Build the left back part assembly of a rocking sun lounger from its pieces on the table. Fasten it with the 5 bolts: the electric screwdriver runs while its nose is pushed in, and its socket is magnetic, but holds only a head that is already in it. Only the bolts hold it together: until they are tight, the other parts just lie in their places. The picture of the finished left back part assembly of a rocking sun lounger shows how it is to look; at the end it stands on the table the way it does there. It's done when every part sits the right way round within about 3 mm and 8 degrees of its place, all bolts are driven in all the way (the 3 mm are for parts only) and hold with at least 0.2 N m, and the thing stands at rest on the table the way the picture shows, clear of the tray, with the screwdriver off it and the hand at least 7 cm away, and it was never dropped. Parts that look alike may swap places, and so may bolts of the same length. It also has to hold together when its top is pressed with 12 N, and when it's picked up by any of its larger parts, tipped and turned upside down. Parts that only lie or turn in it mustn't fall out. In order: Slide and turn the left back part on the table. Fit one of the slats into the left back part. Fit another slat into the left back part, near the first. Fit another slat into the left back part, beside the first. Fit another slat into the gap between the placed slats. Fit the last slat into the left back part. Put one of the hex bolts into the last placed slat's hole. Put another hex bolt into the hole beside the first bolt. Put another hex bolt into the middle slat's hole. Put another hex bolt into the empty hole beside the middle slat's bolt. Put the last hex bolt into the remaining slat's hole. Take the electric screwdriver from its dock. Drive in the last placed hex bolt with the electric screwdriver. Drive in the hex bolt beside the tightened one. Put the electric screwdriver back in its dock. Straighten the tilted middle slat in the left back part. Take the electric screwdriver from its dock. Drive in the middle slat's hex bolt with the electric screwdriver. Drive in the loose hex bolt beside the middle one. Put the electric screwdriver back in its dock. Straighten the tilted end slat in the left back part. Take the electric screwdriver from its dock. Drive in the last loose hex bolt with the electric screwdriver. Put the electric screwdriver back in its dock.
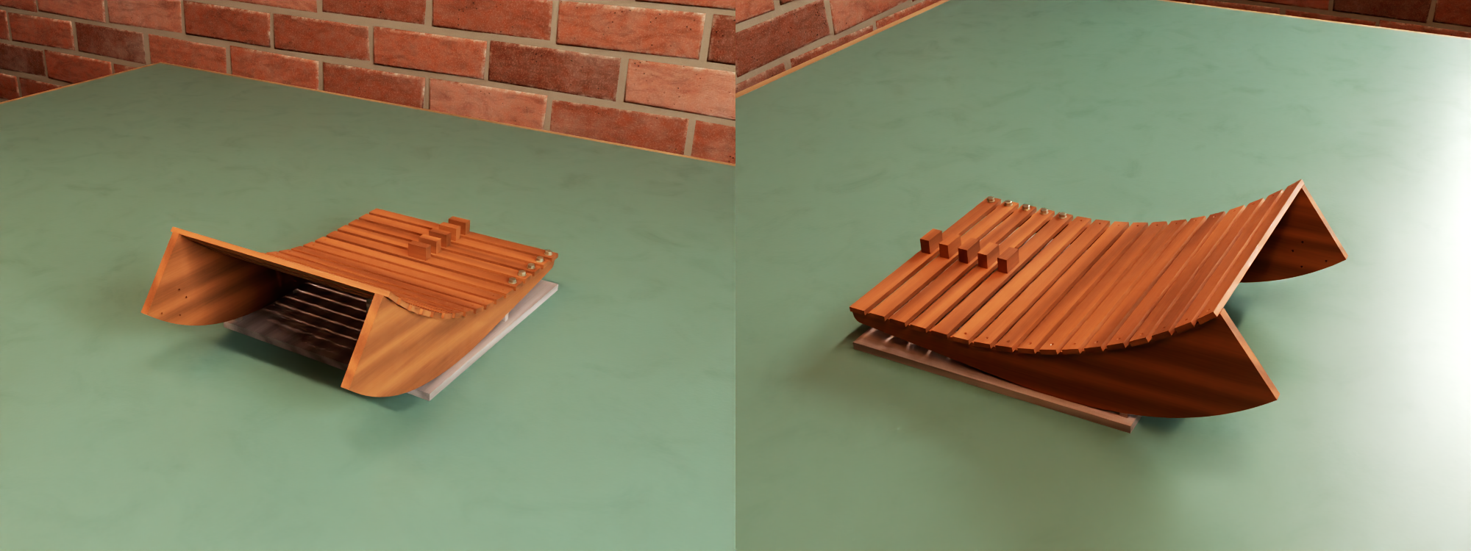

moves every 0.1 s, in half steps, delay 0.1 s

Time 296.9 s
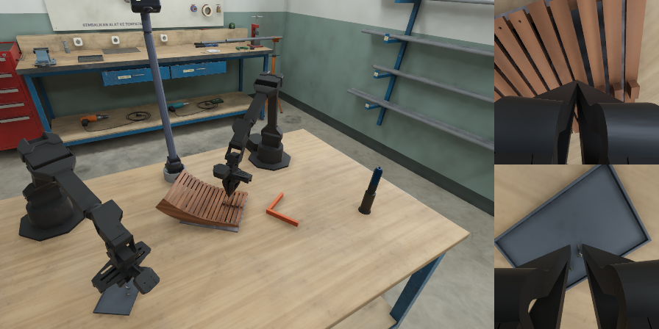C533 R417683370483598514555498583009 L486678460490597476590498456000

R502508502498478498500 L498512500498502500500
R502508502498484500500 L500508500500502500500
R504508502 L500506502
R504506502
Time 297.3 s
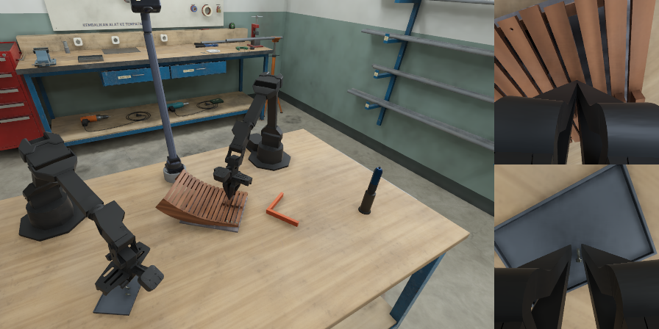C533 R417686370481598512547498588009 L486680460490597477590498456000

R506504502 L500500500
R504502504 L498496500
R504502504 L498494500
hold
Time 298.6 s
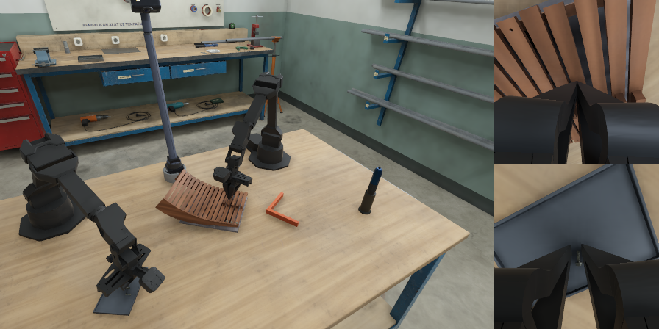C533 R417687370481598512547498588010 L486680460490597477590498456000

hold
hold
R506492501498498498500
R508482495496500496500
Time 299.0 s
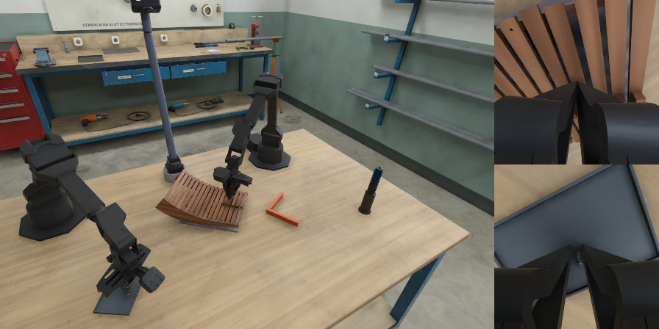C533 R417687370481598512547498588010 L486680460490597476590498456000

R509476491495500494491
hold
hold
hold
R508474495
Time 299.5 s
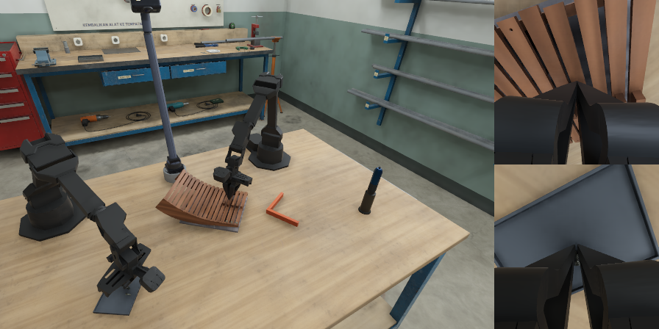C533 R417687370482598512547498588002 L486680460490597476590498456000

R508472505
R509470513
R508472521
R510474521
R513474515497498494500
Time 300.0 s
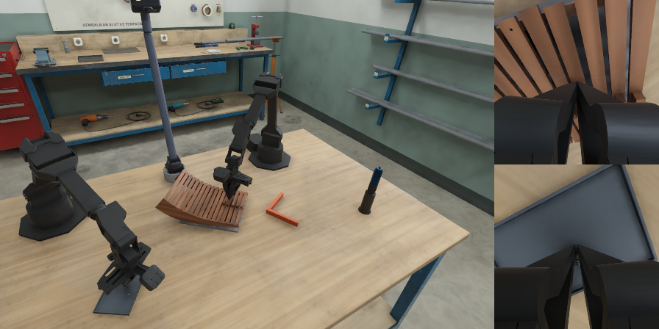C533 R417687372482598512547499588002 L486680460490597476590498456000

R511474507497500494514
hold
hold
hold
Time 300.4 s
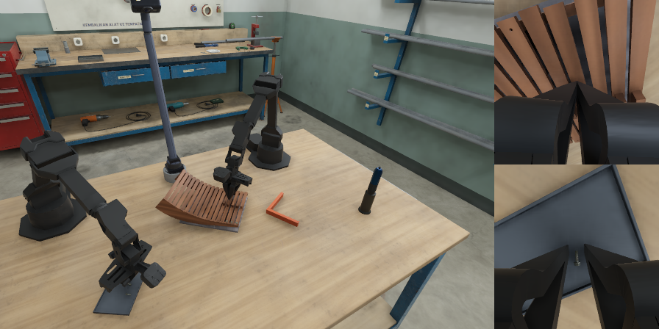C533 R417687373482598512547498588016 L486680460490597476590498456000

R512476499
R518480496498500496500
R523482492
R529484488
R529488490498498498500
R525488492
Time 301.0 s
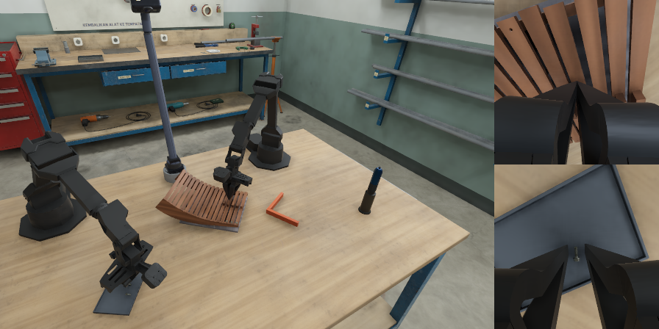C533 R419687372482598512547498588016 L486680460490597476590498456000

R520490496
R514496499
R512498501498500498500
hold
R510498501
hold
hold
L498494500
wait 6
R510486497496500496500
R513468489495500494500
R511468485
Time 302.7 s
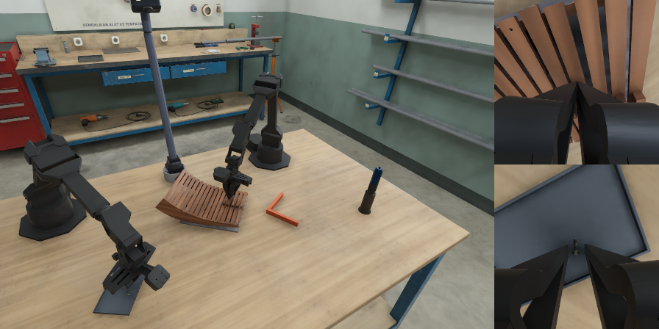C533 R420687372481597513547498588016 L486680460490597476590498456000

R511480485
R509490487496500496500
R505498490
R503500492498500498500
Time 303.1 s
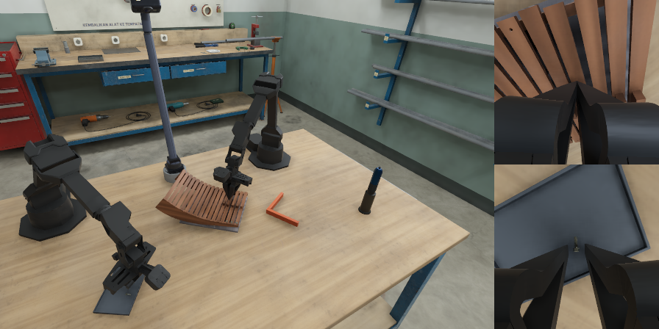C533 R420687372481597512547498588016 L486680460490597476590498456000

R503498492
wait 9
R505490492
R509478491497500494484
R511474491
R511474489495500494500
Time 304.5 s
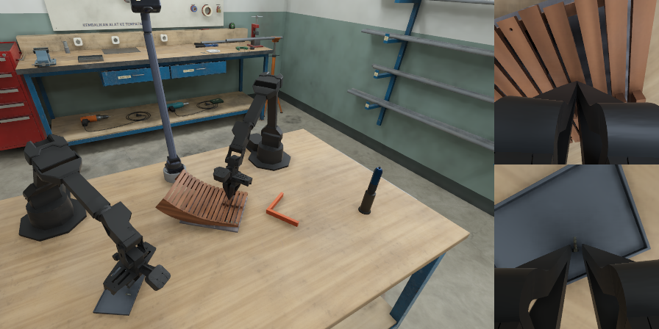C533 R420687372481597512547498588007 L486680460490597476590498456000

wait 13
R509460491
R509438491495500492500
R518416502497494488500
R537394515502488478500
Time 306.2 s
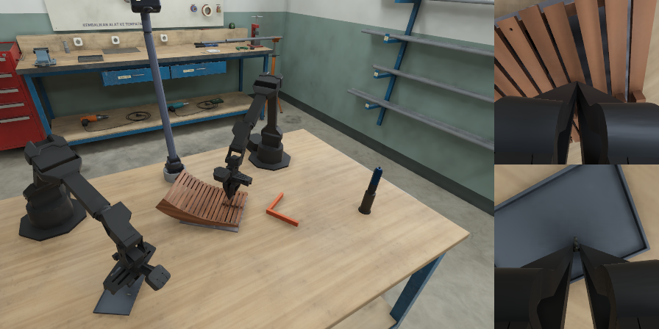C533 R420687372481597513547498588006 L486680460490597476590498456000

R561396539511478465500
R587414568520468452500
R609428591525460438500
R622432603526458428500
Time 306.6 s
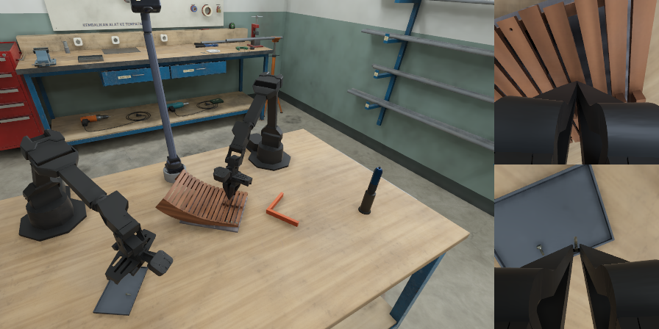C533 R427677378493598521535483592006 L486680460490597476590498456000

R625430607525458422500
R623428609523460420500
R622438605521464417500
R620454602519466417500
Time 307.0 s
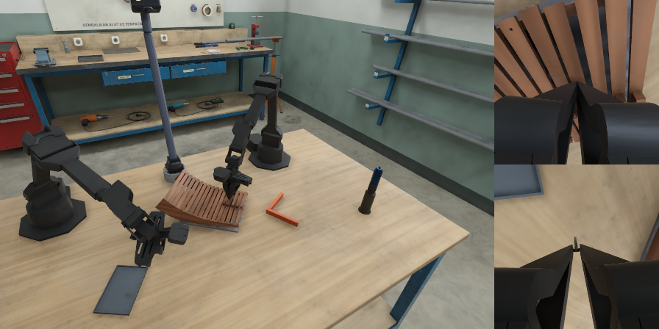C533 R445671395522590538502461592007 L486680460490597476590498456000

R616464600515470415500
R612470600509472414500
R610474600505474414500
R610472602499476416500
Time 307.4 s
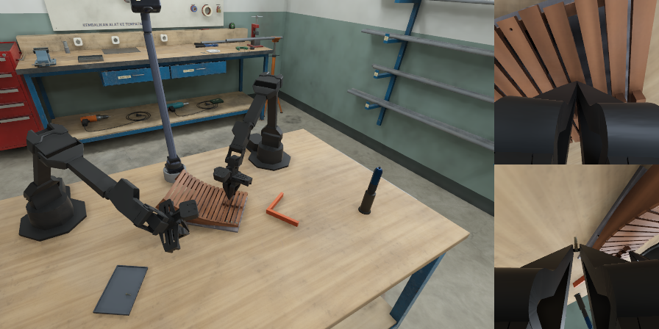C533 R461668410550570551466461586006 L486680460490597476590498456000

R610466600495478415500
R609462593491482419500
R588476576491488435500
R560500553496494457500
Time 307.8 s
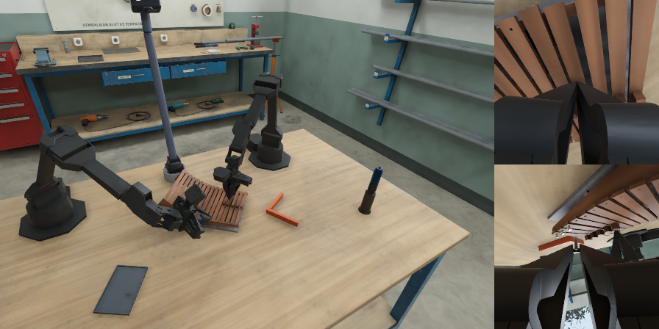C533 R477666425568545558442485580006 L486680460490597476590498456000

R536504527498498476500
R519500510
hold
hold
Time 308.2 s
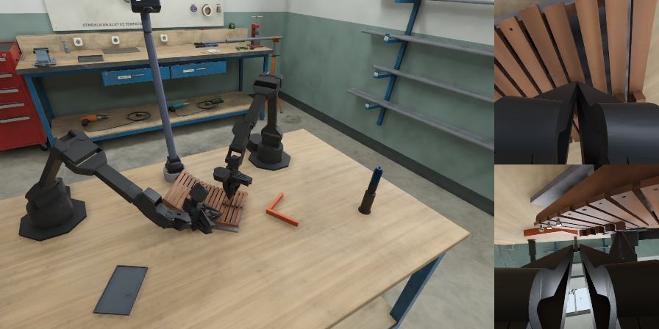C533 R482669430571538559439493579006 L486680460490597476590498456000

hold
hold
R508478501
hold
hold
hold
hold
hold
hold
L498494500500500500500
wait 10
R508490497
R507502493500502496500
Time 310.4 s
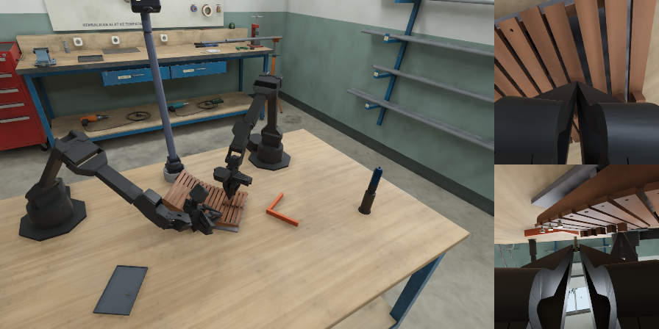C533 R482669430572537559439493579006 L486680460490597476590498456000

R507508491
R507502491501504494500
R507496491
R505492490
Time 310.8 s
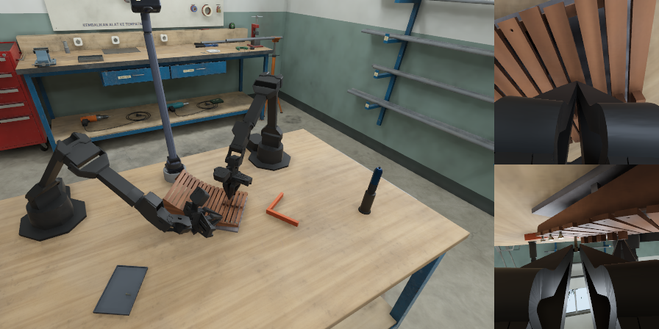C533 R482673430572537559439493579006 L486680460490597477590498456000

R505494492
R503494492
R503494492
R503492492
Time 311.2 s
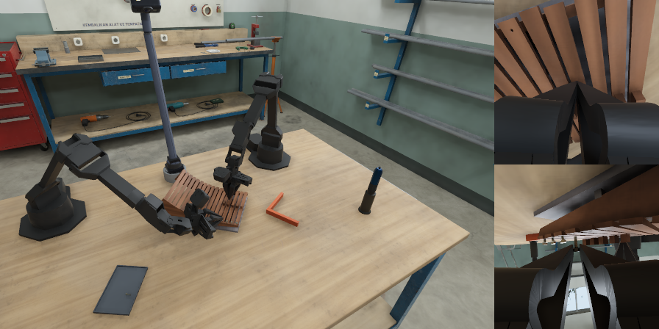C533 R482674430572537558440493579006 L486680460490597477590498456000

R503494492
R501494492498502498500
hold
R501492492
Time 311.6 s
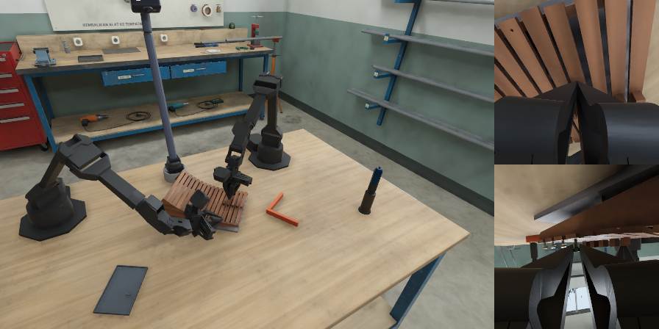C533 R482675430572537558440493579006 L486680460490597477590498456000

R501490492
hold
R501488492500500498500
hold
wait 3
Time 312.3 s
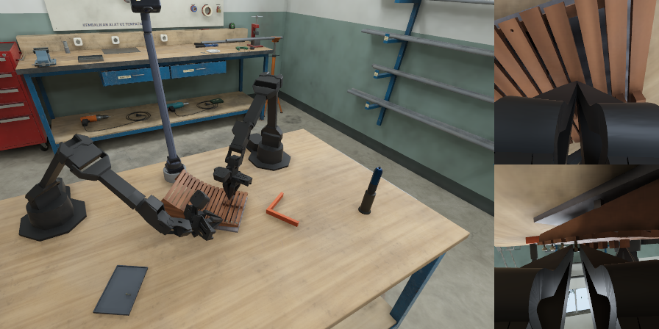C533 R482675430572537558439493579006 L486680460490597477590498456000

R505484492 L494486496496500502500
R508480497498500496500 L491468491494500503500
R512476501499500494500 L485454489492500505500
L479444490
R512478503 L471438489
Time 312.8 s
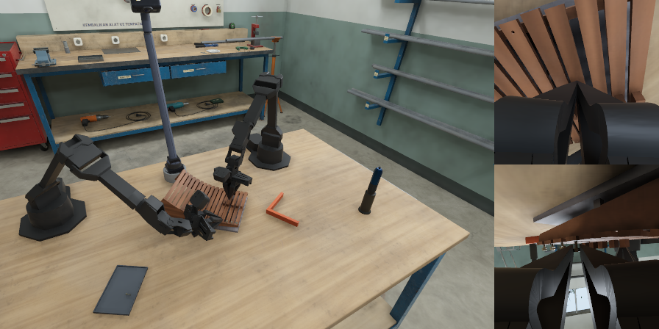C533 R482675430572537559439493579006 L486679460490597477590498456000

R512478503501500494500 L464440493
R514478503 L466448493
hold
L481462488
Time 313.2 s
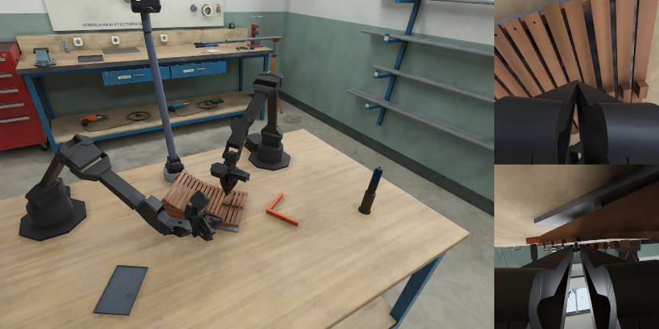C533 R482676430572537558440493579006 L483675461490597477590499456000

R512476503 L487464487
R512478503
R510482505
R508486505498498496500
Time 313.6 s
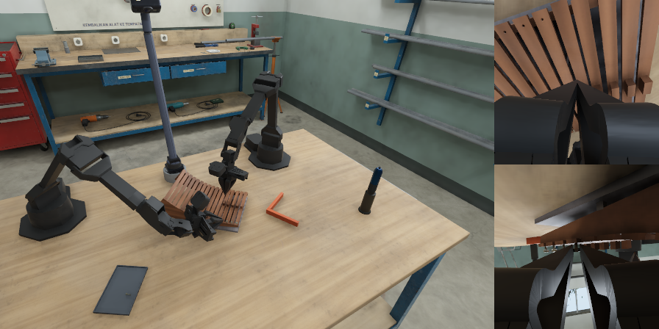C533 R483676430572537558440493579006 L482675461490597477590499456000

R505492506498498498500
R503494506
R503496506
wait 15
R503494506
R506492504
R508492505
hold
R508490503
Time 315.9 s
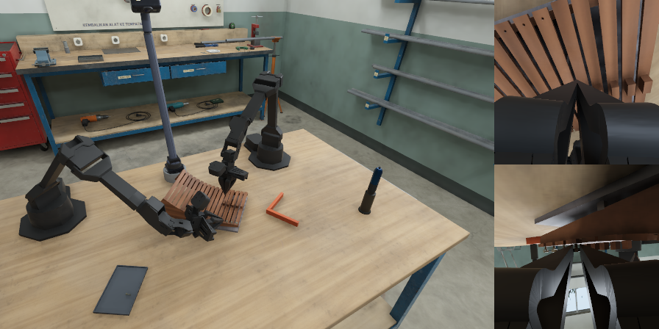C533 R483676430572537558439493579006 L482674461490597476590499455000

hold
R508490505500500498500
R510488505
R508490503
R506490501
R506490499
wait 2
R504490498498502496500
hold
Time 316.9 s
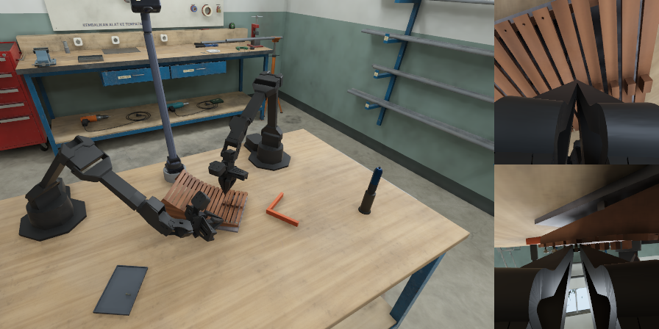C533 R483676430572537559439493579006 L482674461490597476590499455000

hold
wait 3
R504486498
R506478497498500496500
R506474497499500494514
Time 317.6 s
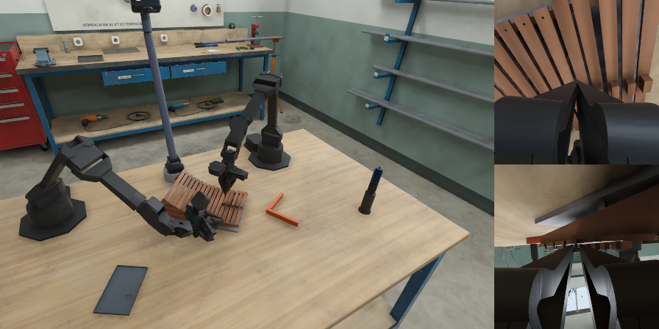C533 R483676430573536559440493579006 L482674461490597476590499455000

R506472497499500494508
hold
hold
R506462495
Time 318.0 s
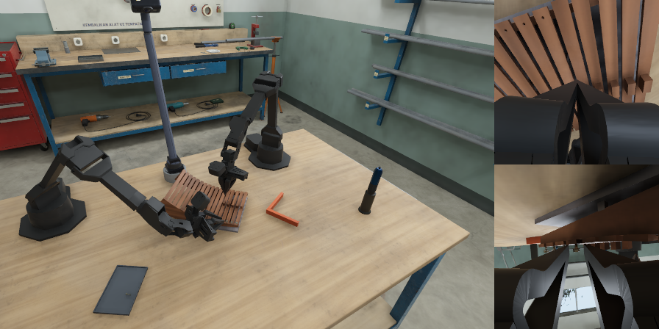C533 R483676430572536559439493579014 L482674461490597476590499455000

R503442490
R499422488
R497406486
R497406484
R499426486
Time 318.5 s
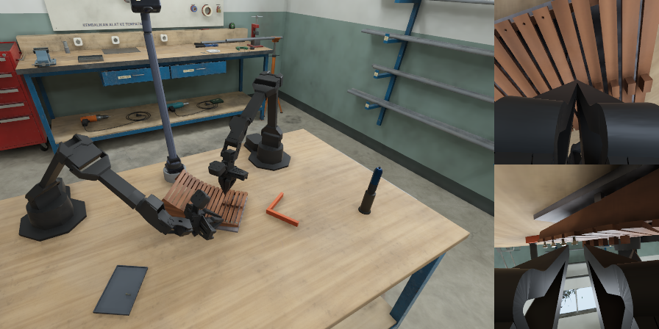C533 R482672430572537559439492579014 L482674461490597476590499455000

R499444490
hold
hold
hold
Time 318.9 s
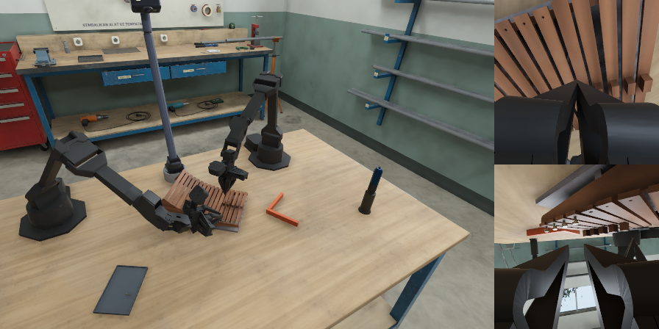C533 R482669429572537559439492579014 L482674461490597476590499455000

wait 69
R504456494
hold
hold
hold
hold
hold
hold
hold
hold
hold
hold
hold
hold
hold
hold
hold
hold
hold
hold
hold
hold
hold
hold
hold
hold
hold
hold
hold
hold
hold
hold
hold
hold
L493476491494498503500
R504456494
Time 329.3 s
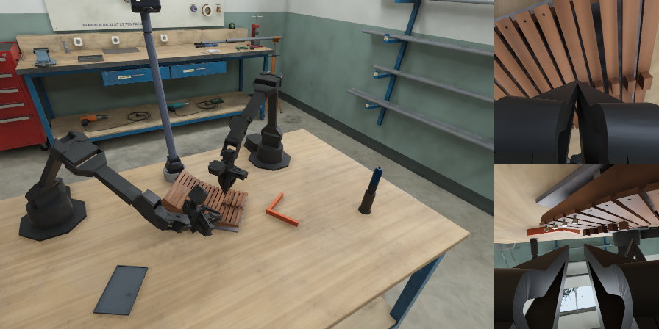C533 R482669429572537559439492579014 L482674460490596476590499456000

R501446490502504496500
R497434486506506502500
R486432475517514515500
R475440464528524530500
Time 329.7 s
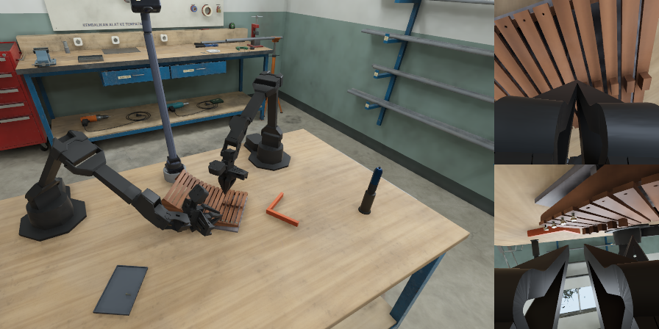C533 R481668429572538559441488580014 L482674460490596476590498456000

R464454453536534543500
R456466446540540550500
R452470446542542552500
R453472444542546552500
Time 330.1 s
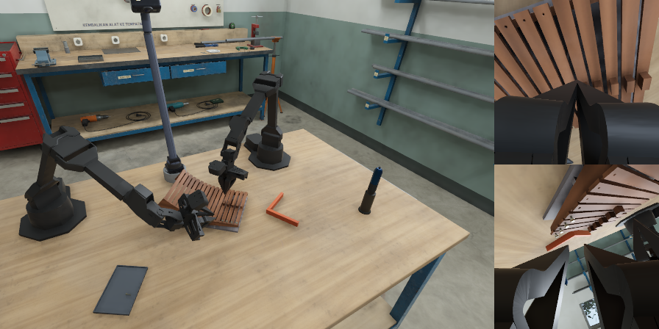C533 R476666423570546555464456582014 L482673460490596476590498456000

R453472444542548552500
R455472444540550550500
R455470444538552549500
R453470444538554547500
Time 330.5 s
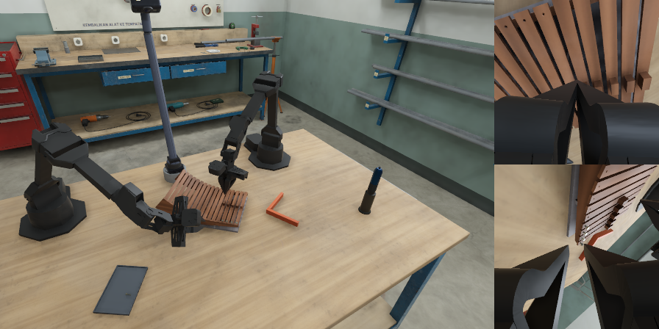C533 R468668415567556549504431572014 L482673460490596476590498456000

R453468444536556547500
R451470444534558547504
R451472444532560545500
R450472446532562545500
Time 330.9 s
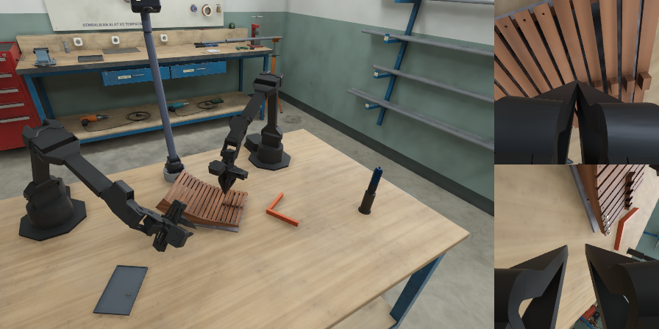C533 R460668406561567542552426543018 L482673460490596476590498456000

R450474446531564543497
R449474443529566541500
R447476443527568540500
R447478441527570538500
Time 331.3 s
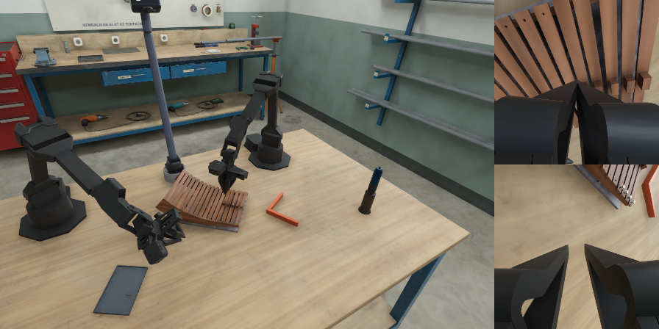C533 R453669399556575535577438511015 L482673460490596476590498456000

R445482441525572536500
R445484441523572534500
R445486441521574534500
R447486441519576532500
